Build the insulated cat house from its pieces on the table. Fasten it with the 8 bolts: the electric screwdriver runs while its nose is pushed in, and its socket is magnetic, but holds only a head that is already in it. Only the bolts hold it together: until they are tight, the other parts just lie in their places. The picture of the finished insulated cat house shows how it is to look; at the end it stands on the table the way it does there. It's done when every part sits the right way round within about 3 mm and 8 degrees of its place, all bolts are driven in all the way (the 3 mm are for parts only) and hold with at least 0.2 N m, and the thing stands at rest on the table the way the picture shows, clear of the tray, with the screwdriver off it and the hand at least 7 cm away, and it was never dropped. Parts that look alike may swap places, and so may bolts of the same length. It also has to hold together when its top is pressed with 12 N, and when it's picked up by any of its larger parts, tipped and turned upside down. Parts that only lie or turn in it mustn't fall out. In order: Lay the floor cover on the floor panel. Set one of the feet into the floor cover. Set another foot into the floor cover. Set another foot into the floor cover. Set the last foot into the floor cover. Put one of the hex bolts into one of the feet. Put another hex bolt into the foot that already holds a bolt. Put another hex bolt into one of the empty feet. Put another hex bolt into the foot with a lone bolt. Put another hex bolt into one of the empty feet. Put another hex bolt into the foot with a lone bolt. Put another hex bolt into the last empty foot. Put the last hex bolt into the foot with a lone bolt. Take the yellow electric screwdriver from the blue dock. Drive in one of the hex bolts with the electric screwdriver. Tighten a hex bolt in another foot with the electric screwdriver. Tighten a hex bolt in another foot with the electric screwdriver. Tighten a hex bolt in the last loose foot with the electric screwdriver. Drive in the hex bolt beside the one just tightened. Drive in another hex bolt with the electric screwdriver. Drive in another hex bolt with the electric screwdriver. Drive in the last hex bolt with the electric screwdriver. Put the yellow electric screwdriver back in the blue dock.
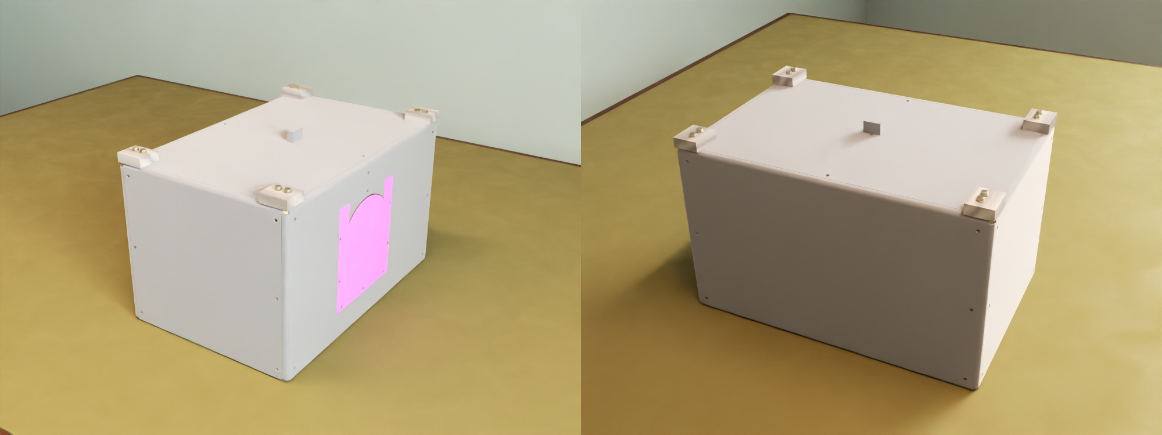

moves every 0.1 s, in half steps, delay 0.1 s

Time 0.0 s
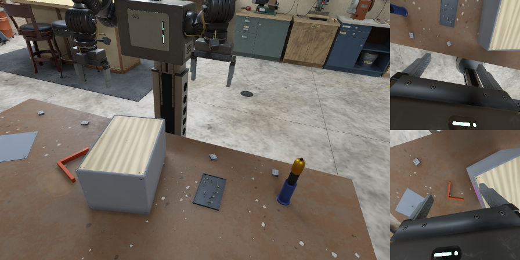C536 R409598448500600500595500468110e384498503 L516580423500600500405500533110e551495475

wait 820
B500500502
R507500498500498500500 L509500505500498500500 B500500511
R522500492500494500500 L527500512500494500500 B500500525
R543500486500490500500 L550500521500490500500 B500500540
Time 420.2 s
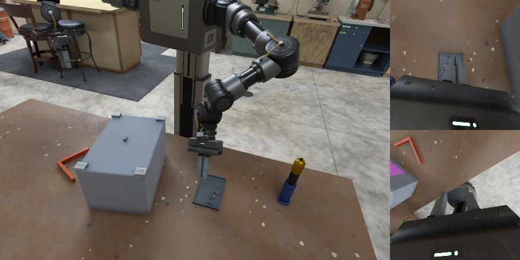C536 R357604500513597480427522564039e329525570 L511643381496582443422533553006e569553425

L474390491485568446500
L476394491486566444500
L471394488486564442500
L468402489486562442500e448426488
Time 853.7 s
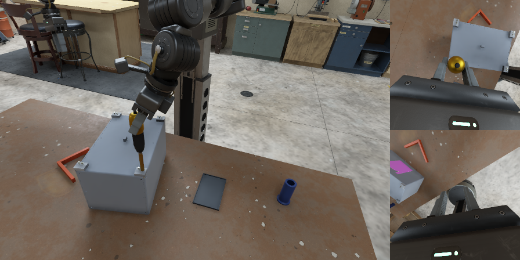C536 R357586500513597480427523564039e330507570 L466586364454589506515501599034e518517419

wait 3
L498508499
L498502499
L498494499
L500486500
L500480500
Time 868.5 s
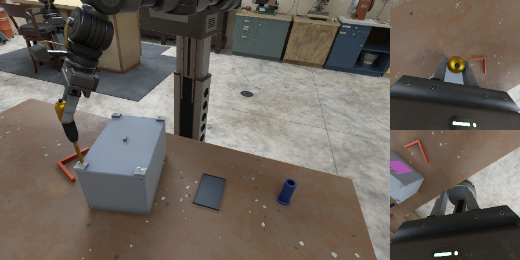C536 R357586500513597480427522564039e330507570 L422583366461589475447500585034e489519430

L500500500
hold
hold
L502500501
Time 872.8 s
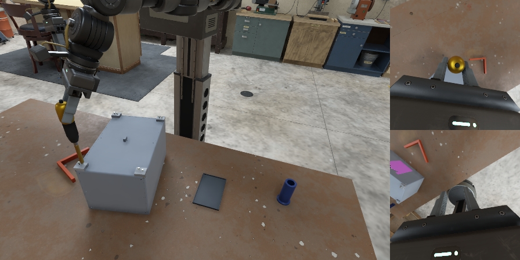C536 R357586500513597480427522564039e330507570 L422583366461589475446500584034e489519430

L501500498500466500500
L503500500500460500500
L503500500500460500500
L503500500500462500500
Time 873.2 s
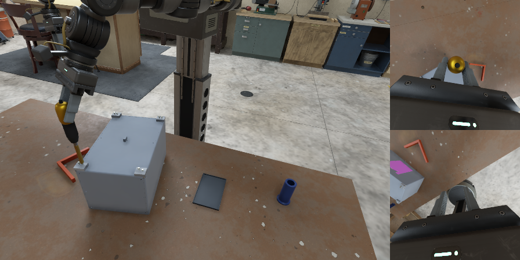C536 R357586500513597480427522564039e330507570 L422583366469588465426500567034e490520429

hold
L499500502500508500500
L499500502500530500500
L502498501499538502500
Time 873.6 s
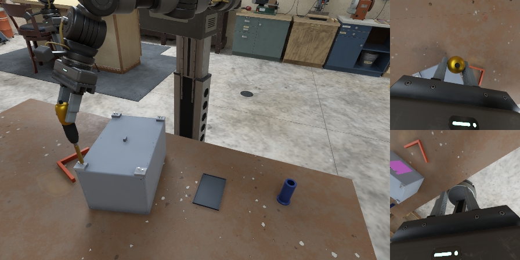C536 R357586500513597480427523564039e330507570 L422584366469589465426501567034e490521429

L502496501499540502500
L502496501500540500500
L499496502500530500500
L497498500498514499500
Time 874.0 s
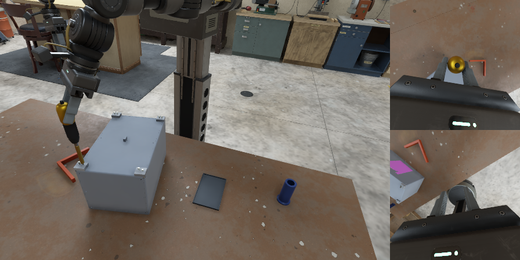C536 R358586500513597480427522564039e330507570 L422584366461588475446500584034e490520429

L499498502
hold
hold
hold
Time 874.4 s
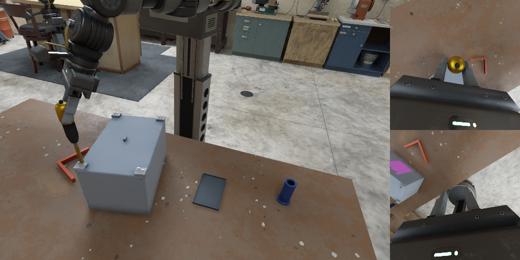C536 R357586500513597480427522564039e330507570 L422584366461588475447501585034e490520429

hold
hold
hold
hold
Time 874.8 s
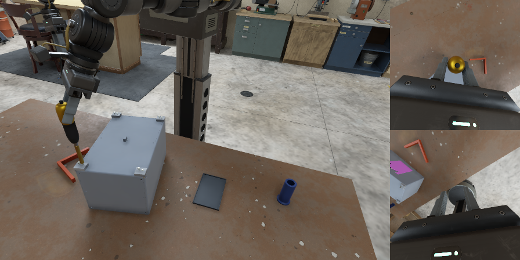C536 R357586500513597480427523564039e330507570 L422584366461588475447501585034e490520429

hold
hold
hold
hold
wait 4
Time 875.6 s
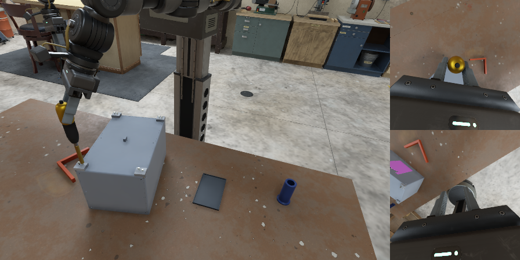C536 R357586500513597480427522564039e330507570 L422584366461588475447501585034e490520429

hold
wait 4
L500502500
L500508500
L500512500
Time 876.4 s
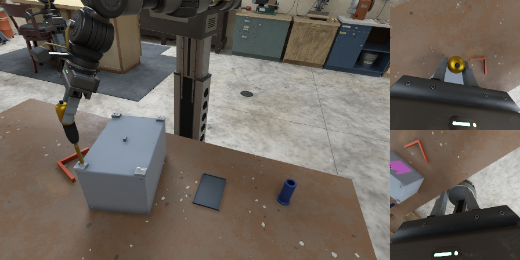C536 R357586500513597480427522564039e330507570 L422584366461588475447501585034e489520430

L501514498
hold
hold
L500510497
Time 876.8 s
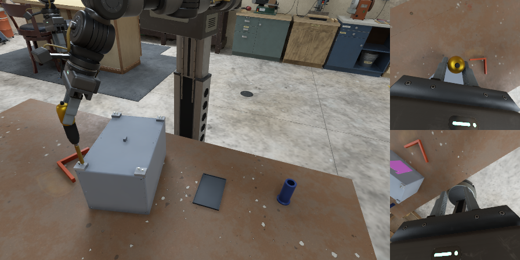C536 R357586500513597480427523564039e330507570 L422585366460588475447501585034e490521429

hold
L500510500
hold
hold
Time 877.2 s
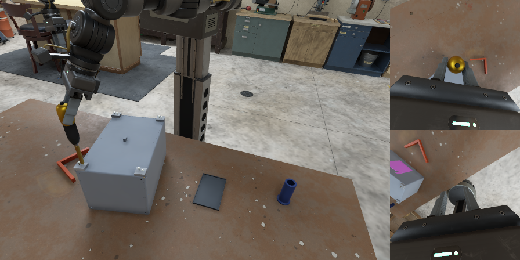C536 R357586500513597480427523564039e330507570 L422585367461588474447501585034e490521429

hold
L500510497
Le486510507
L500510497
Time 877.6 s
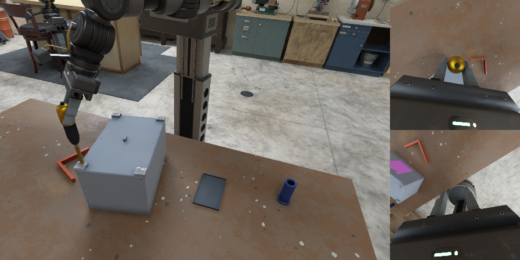C536 R358586500513597480427523564039e330507570 L422585366460588475447501585034e489521430

L501512498
L501512498
hold
hold
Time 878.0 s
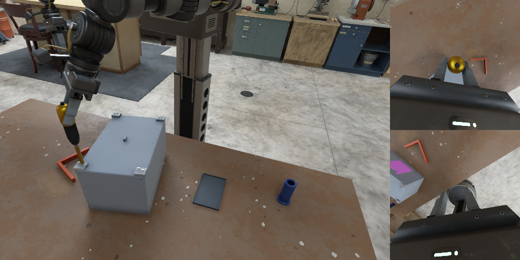C536 R358586500513597480427523564039e330507570 L422585366460588475447501585034e489522430

L500512497
hold
L498512499
hold
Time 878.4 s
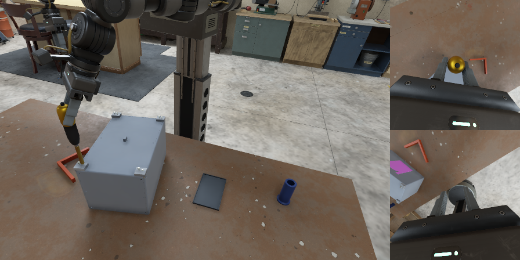C536 R357586500513597480427523564039e330507570 L422585366460588475447501585034e489522430

hold
L501512498
hold
L500514497
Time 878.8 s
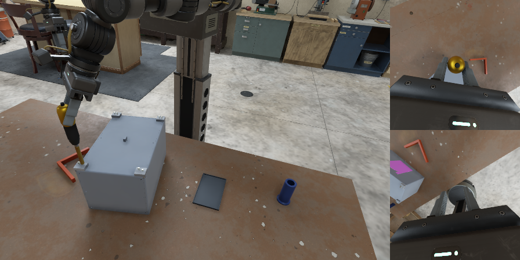C536 R357586500513597480427523564039e330507570 L422585366460588475447501585034e489522429

hold
hold
hold
hold
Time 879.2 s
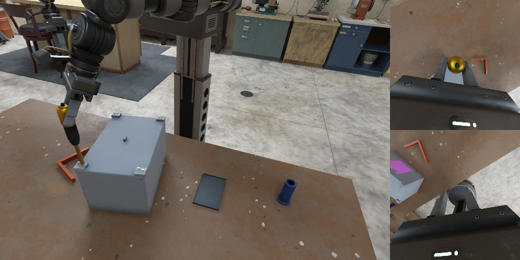C536 R357586500513597480427523564039e330507570 L422586366460588475447501585034e488522430

hold
hold
hold
L501514498
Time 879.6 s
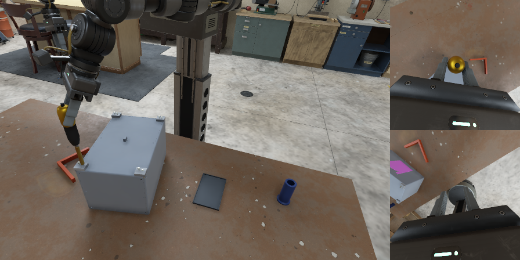C536 R358586500513597480427523564039e330507570 L422586366460588475447501585034e488522430

hold
hold
L500512497
hold
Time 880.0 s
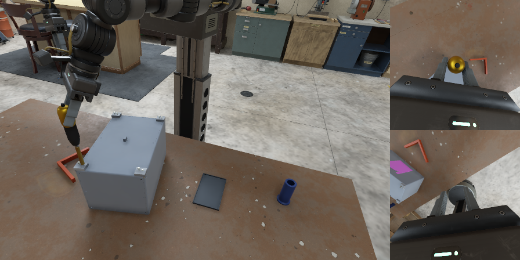C536 R358586500513597480427523564039e330507570 L422586366460588475447500585034e489523430

hold
hold
hold
hold
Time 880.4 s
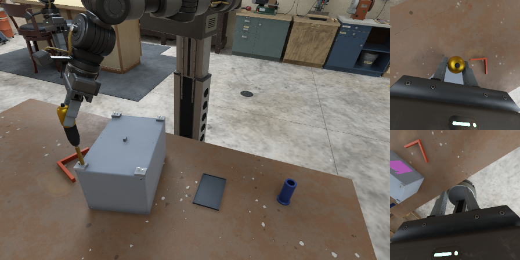C536 R357586500513597480427523564039e330507570 L422586366460588475447501585034e489522430

L500514497
hold
hold
hold
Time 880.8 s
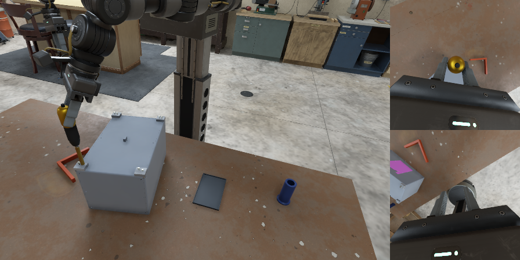C536 R358586500513597480427523564039e330507570 L422586366460588475447501585034e488523430

hold
hold
hold
hold
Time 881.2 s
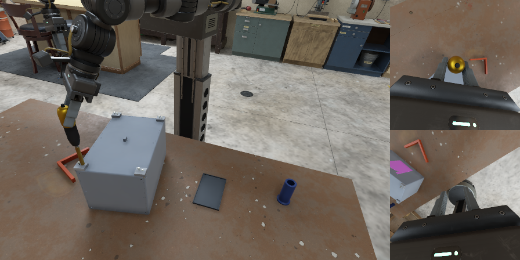C536 R358586500513597480427523564039e330507570 L422586366460588475447501585034e488523430

hold
L501514498
hold
hold
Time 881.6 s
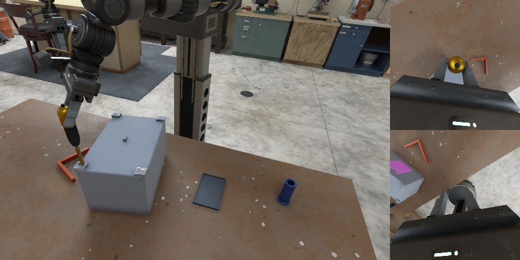C536 R357586500513597480427523564039e330507570 L422586367460588474447501585034e489523429

L500512497
hold
hold
L498514499
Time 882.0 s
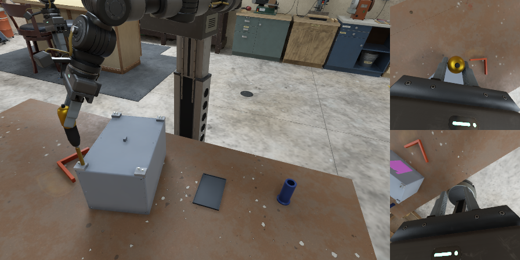C536 R357586500513597480427523564039e330507570 L422586366460588474446501584034e489523430

hold
L500512497500502500500
hold
L500514497
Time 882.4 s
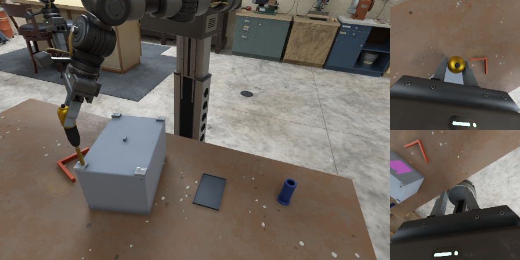C536 R358586500513597480427523564039e330507570 L422586366460588475447500585034e489523430

hold
hold
hold
hold
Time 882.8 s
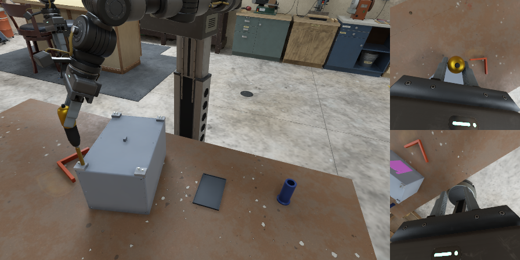C536 R358586500513597480427523564039e330507570 L422586366460588475448501585034e489523430

hold
hold
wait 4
L498512499
L498506499
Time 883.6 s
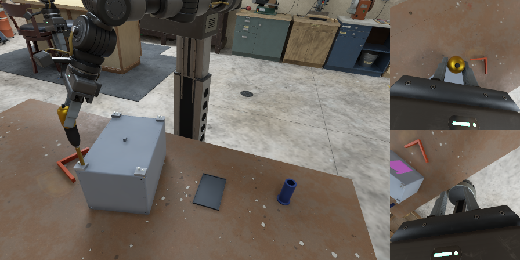C536 R358586500513597480427523564039e330507570 L422586366460588475448501585034e489523430

L500498497
L500490497
L498484499
L500476500
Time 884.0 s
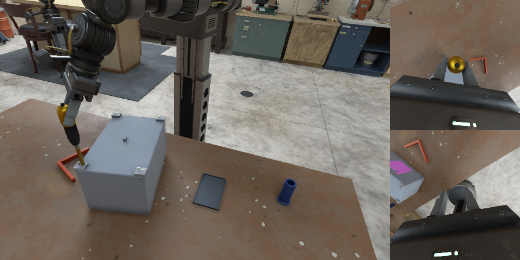C536 R357586500513597480427522564039e330507570 L422585366460588475448500585034e489522430

L500470500
L503478503
L500486503
hold
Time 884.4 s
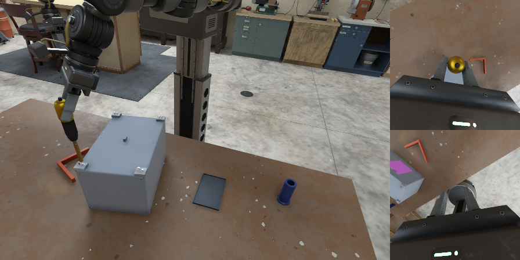C536 R357586500513597480427523564039e330507570 L422581366460588475448501585034e489519430

hold
hold
hold
hold
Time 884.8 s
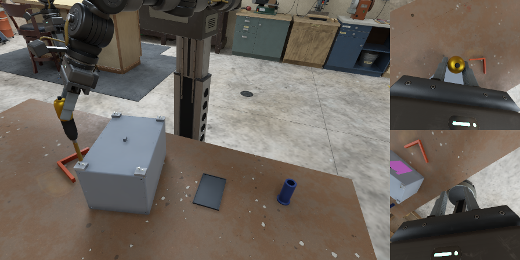C536 R357586500513597480427522564039e330507570 L422581366460588475448501585034e488519430

hold
hold
hold
hold
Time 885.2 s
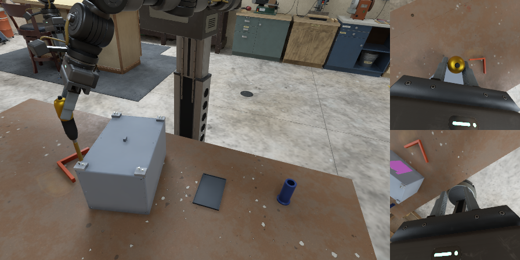C536 R357586500513597480427522564039e330507570 L422581366460588475448501585034e488519430

hold
hold
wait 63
L501496506
L501496511500502500500
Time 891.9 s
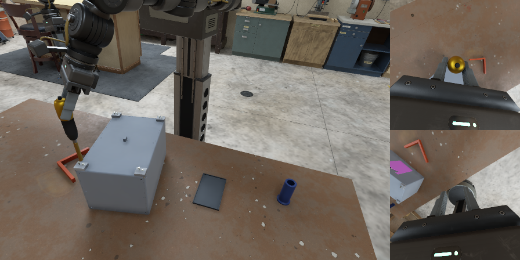C536 R357586500513597480427522564039e330507570 L422581366460588475448501585034e489519430

L503496528501508498500
L504494545501514498500
L505494566501520498500
L506496583503526500500e564516473
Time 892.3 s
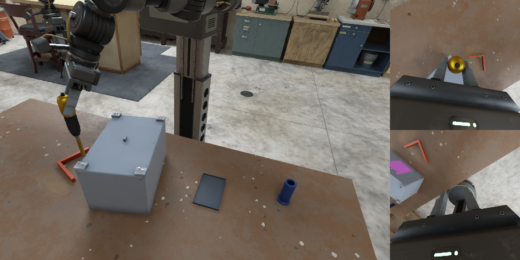C536 R357586500513597480427523564039e330507570 L422580373460589478453501588034e499522425

L507498594503530500500
L506498602501530498500e554502482
L507502604501530498500e546490486
Re502502501 L508500606503532500500e539486491
